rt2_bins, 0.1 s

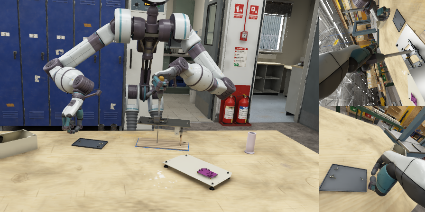R 599 -438 46, 8 9 -99, 78 -63 0, 0, tips 24 46 133, 27 71 135, 8 54 93. L 674 -19 279, 91 2 -40, -7 99 -11, 0, tips 84 -118 98, 31 -44 87, 7 -46 76. Base. Camera 1966 -312 532, -95 20 -24, 19 98 6

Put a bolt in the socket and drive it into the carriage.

0 128 128 128 128 128 128 255 128 128 128 128 128 128 128 128 128 128 128 128 128 128 128 255 128 128 128 128 128 128 128 128 128 128 128 128
